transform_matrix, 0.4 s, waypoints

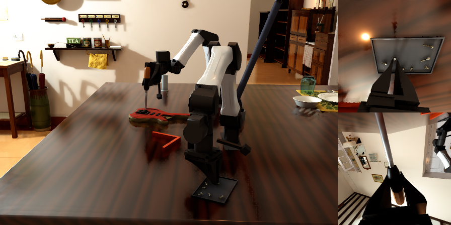R 431 20 931, 37 93 -2, -93 37 -5, 29. L 156 671 775, -3 1 -100, 59 81 -1, 10. Camera 263 1599 1262, 4 -96 -28, -100 -4 1
right matrix: 0.035 -0.929 0.369 0.431 -0.040 0.367 0.929 0.020 -0.999 -0.047 -0.024 0.931; gripper: 0.029
left matrix: -0.809 0.588 -0.028 0.156 0.588 0.809 0.007 0.671 0.027 -0.011 -1.000 0.775; gripper: 0.010

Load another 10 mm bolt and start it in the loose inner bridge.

right gripper: 0.019
left matrix: -0.808 0.589 -0.025 0.157 0.589 0.808 0.013 0.673 0.028 -0.004 -1.000 0.775; gripper: 0.000
